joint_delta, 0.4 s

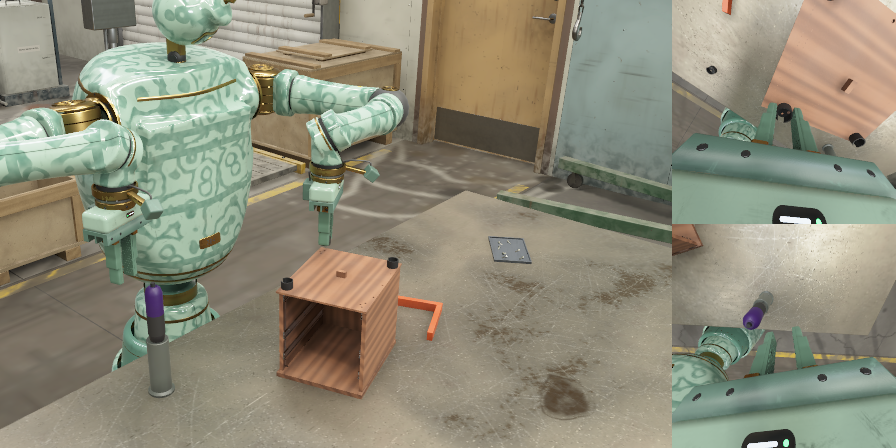R joints 108 82 -90 134 -122 118 -6, 341 -342 268, 0 -1 -100, 29 -96 1, 24. L joints 96 24 -87 107 -128 113 75, 433 59 227, 0 0 -100, 49 -87 0, 21. Torso joints 311. Base. Camera 1247 -921 809, -57 71 -40, 77 64 3

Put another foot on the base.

R500500500499502499499500 L490509497517493494512479 B500500500
